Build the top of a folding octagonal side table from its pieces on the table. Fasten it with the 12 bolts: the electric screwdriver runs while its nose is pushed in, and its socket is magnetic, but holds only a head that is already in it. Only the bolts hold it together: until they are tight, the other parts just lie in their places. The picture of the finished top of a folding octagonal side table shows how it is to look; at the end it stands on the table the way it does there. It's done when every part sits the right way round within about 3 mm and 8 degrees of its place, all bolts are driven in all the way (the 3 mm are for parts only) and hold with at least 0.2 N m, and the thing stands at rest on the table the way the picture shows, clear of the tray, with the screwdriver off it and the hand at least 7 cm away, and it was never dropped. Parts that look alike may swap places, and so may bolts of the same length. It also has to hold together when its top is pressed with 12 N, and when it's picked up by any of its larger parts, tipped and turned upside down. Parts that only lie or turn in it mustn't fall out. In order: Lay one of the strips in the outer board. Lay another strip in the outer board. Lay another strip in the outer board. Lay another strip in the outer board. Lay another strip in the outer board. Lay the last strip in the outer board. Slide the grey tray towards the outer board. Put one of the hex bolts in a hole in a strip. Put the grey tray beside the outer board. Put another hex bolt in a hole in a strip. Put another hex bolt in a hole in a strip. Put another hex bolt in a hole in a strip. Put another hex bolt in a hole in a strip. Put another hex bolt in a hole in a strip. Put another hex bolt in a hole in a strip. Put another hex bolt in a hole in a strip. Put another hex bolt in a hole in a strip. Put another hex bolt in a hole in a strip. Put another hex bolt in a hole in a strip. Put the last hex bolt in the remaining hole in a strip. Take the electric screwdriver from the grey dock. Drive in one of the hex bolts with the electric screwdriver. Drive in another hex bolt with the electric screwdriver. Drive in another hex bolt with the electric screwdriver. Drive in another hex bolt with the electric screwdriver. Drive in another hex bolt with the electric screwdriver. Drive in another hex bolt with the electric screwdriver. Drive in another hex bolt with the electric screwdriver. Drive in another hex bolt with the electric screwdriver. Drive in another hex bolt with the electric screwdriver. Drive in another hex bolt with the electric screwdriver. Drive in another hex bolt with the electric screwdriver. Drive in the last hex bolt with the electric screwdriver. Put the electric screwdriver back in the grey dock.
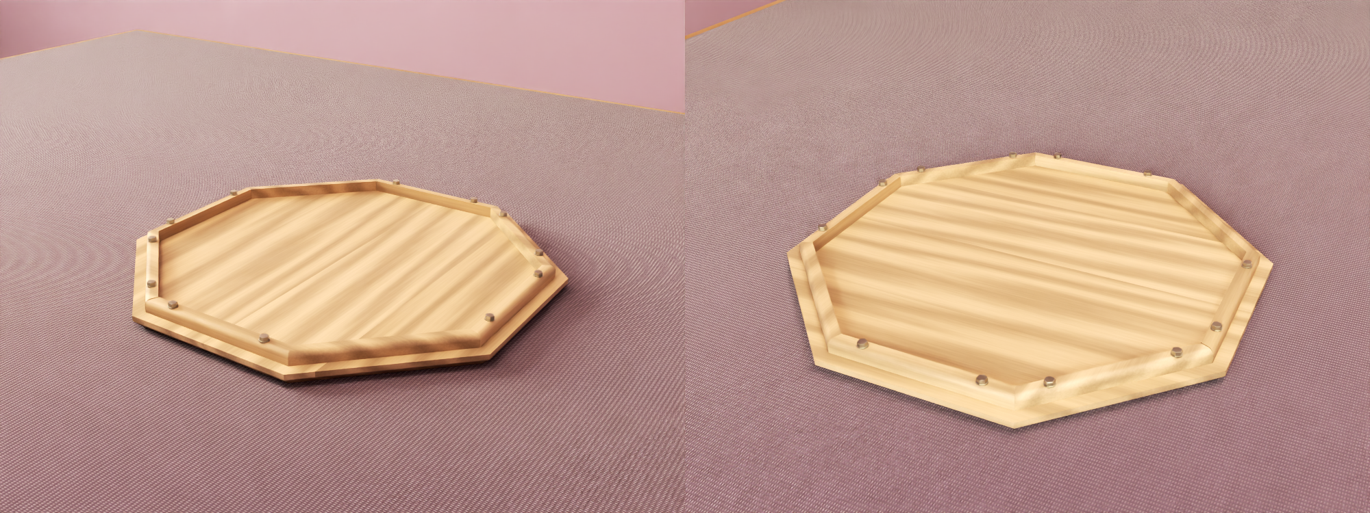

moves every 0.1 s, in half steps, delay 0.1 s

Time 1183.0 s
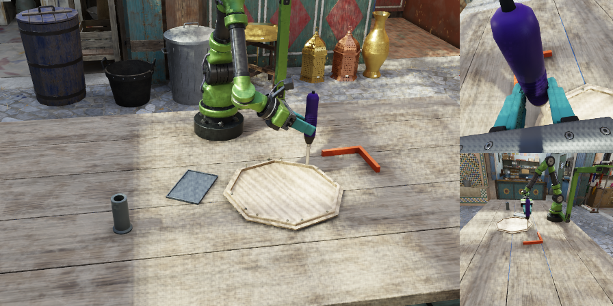C530 R558654563584551517520500402033e500563600

R504498499501500504500
R510498498504500510500
R517500495505500517500
R525502492508500523500
R529504491509500527500
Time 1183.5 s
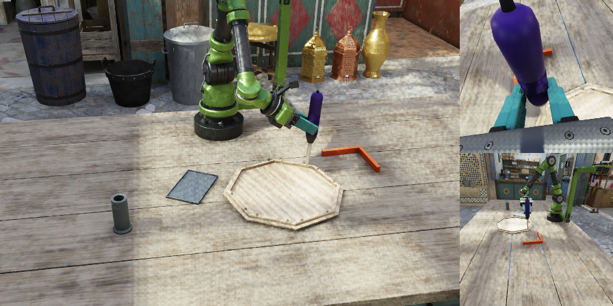C530 R560653562580557519520504402033e501562602

R529504489509502529500
R531506489509502529500
R531508489509502529500
R527508491508500525500
R521504492507500519500
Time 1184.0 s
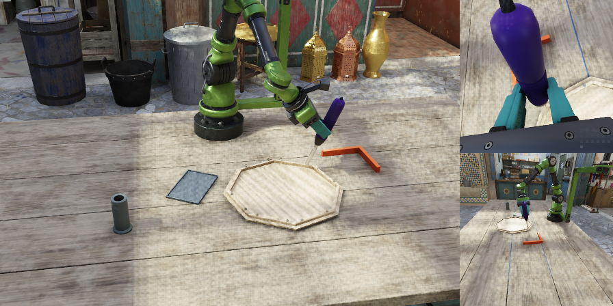C530 R569654560561575524517518403033e507563601

R513498496504502510500
R506490499500502502500
R500482500
R496476501500498498500
R481470505501494494500
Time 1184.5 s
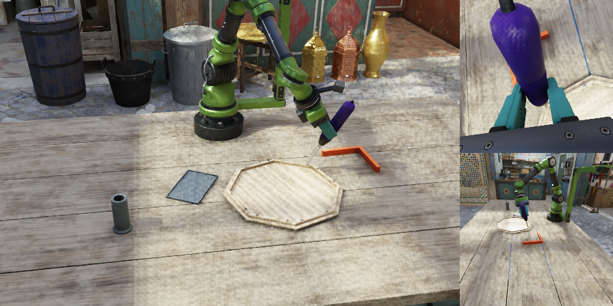C530 R572654559554580526514522404033e510564600

R463466510502490489500
R444472517504484485500
R433482521503480483500
R437492521503482483500
R450498516502486488500
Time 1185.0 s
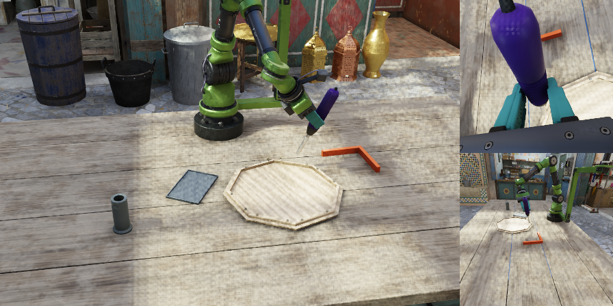C530 R560647562558574534527521406033e503562603

R467506510501490492500
R479512506501494494500
R490514502
R496512501
R498510502
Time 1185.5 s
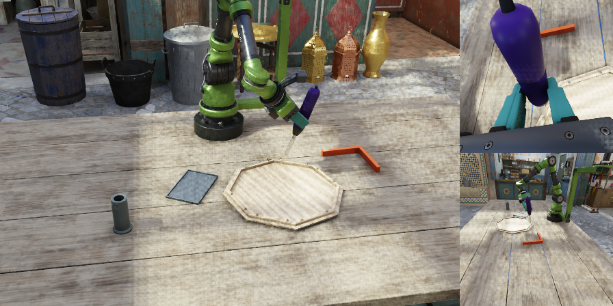C530 R552649565561569539536520409033e501562602

hold
R500502500
hold
hold
hold
